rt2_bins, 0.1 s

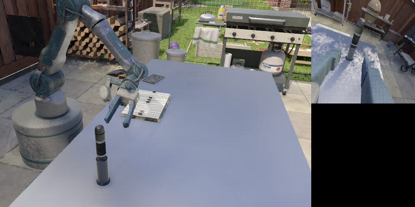R 473 -244 172, -13 -89 -44, -99 9 12, 58. Base. Camera 846 -1002 668, -22 86 -45, 96 27 4

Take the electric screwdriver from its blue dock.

0 128 115 130 122 124 139 92 128 128 128
